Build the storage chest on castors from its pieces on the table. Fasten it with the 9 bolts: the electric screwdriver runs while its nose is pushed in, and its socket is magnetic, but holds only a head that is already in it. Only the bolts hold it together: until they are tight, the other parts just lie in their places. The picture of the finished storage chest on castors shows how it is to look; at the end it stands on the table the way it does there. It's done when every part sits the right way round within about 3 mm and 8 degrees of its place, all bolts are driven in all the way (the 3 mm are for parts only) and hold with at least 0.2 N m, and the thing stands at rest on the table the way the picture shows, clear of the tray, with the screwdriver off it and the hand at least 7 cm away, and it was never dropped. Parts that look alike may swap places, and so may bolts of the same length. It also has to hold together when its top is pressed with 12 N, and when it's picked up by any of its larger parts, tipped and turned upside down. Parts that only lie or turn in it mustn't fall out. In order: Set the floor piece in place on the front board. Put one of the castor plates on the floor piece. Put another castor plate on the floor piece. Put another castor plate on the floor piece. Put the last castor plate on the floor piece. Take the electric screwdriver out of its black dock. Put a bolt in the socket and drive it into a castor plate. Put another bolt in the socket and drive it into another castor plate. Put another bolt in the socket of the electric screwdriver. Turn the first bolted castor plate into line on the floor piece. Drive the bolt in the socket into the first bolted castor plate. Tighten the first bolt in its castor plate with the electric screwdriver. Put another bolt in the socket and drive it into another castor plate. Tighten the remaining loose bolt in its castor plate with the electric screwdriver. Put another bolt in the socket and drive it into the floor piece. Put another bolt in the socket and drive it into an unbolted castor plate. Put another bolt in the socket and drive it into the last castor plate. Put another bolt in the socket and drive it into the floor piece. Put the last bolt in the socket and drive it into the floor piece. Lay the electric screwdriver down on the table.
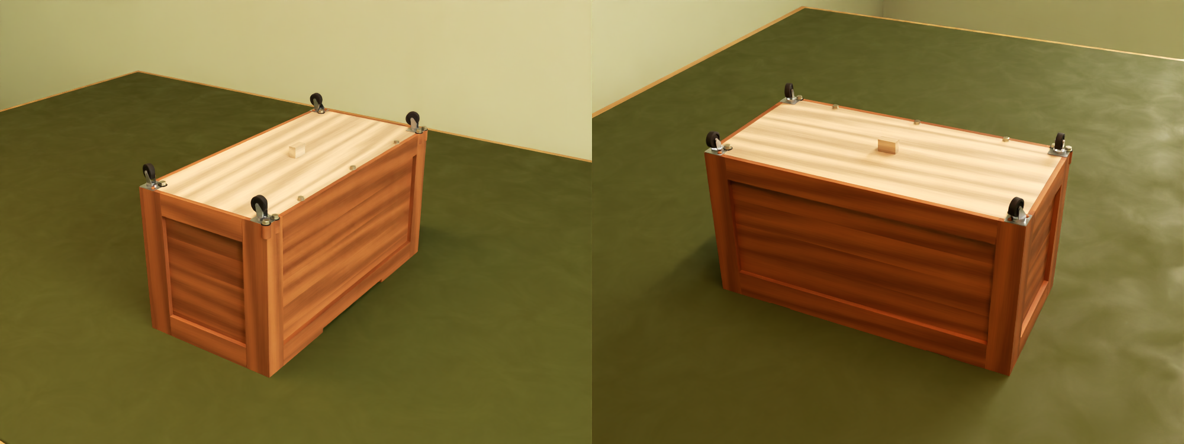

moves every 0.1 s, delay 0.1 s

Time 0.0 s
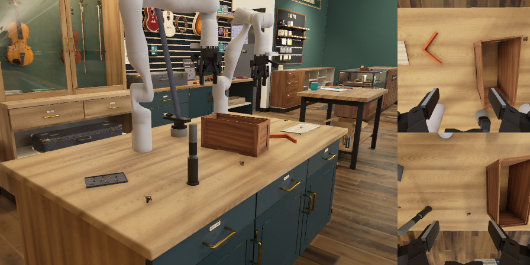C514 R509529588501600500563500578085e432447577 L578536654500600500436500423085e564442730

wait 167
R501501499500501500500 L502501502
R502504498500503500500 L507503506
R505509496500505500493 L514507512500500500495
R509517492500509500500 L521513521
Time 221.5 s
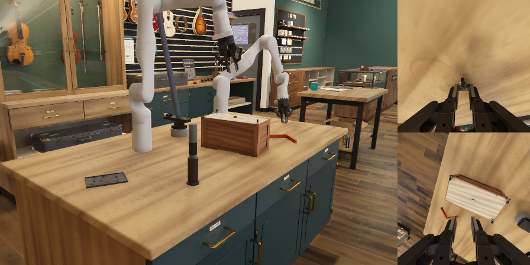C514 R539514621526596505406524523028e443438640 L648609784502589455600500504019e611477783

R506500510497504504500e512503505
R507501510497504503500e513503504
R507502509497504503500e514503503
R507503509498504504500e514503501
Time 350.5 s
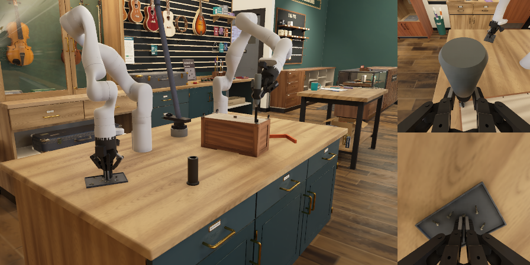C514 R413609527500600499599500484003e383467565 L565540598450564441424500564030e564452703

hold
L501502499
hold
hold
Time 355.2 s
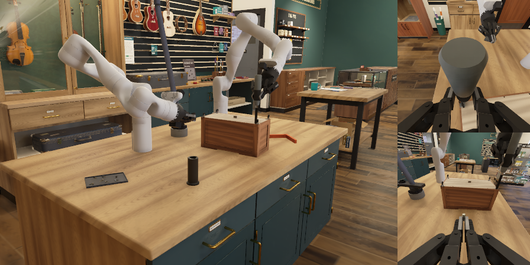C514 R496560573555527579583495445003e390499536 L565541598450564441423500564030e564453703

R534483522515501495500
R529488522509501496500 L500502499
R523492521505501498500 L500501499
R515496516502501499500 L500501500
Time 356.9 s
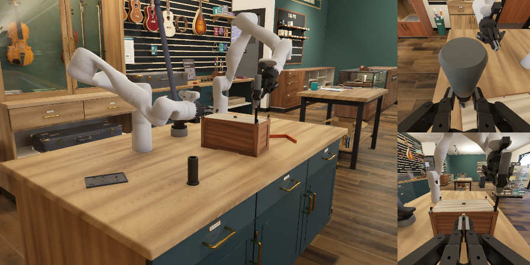C514 R511554585557511582582499443003e398507529 L565541598451564441423500564030e564452703

hold
hold
hold
hold
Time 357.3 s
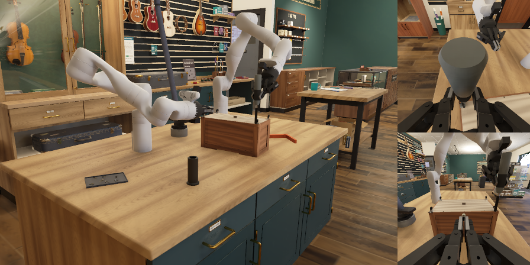C514 R511554585557511582582499443003e398507529 L565541598451564441423500564030e564452703

hold
hold
hold
hold
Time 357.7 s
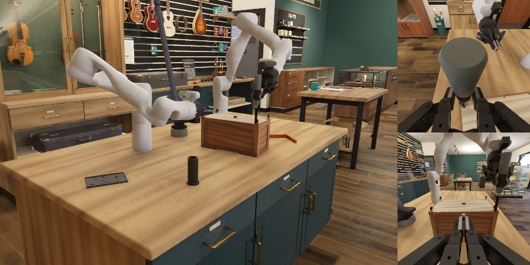C514 R511554585557511582582499443003e398507529 L565541598451564441423500564030e564452703

hold
L497501501499500497500
L493501503498500493500
L488500504496500489500
L485501505495500486500
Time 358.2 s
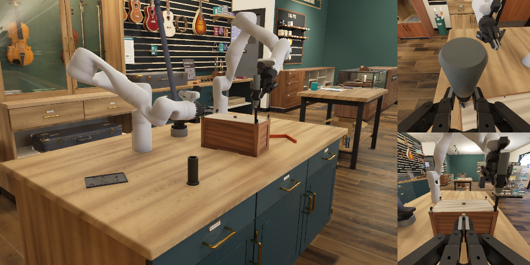C514 R511554585557511582582499443003e398507529 L563541599455565439424507564030e559449707

L484502506494500485500
L484502507493500485500
L486503507494501486500
L487502506495501487500
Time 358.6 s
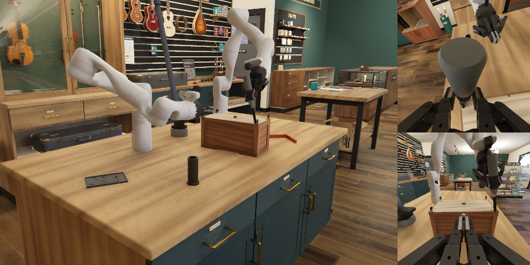C514 R511554585557511582582499443003e398507529 L556542602470567432427530562030e551443716

L492497503498501492500
L497490502
L498477500
L493468499500500502500
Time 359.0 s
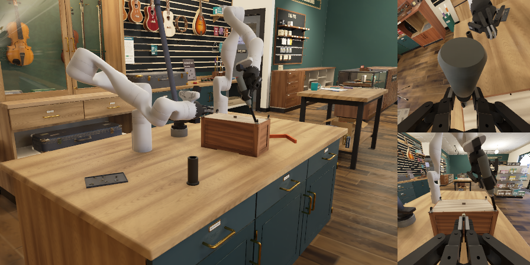C514 R511554585557511582582499443003e398507529 L553540603476568430431538561030e547441720

L481464494501498505500e481495509
L469468489503497509500e475498501
L460473484503497511500
L460475482503496511500e484501494
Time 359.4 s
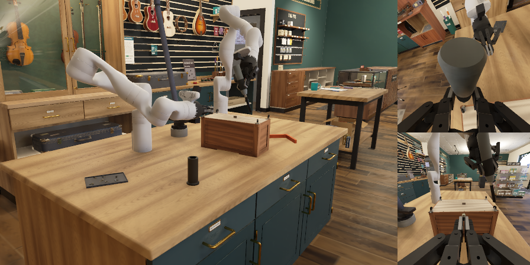C514 R511554585557511582582499443003e398507529 L544527600472567432426530560030e539440722

L459477483504496512500
L458477484504496512500
L460476484503496511500
L462478484503497510500
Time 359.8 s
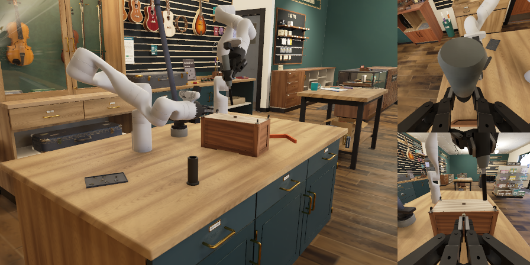C514 R511554585557511582582499443003e398507529 L528517593465566433418514556030e534441720

L468483485503498509500
L475489487503498508500
L483497492502499506500
L492503496500499503500
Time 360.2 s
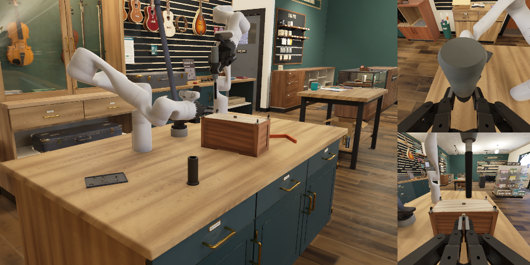C514 R511554585557511582582499443003e398507529 L515511587460565435415501553030e532442715

L499506499
hold
L501499500
hold
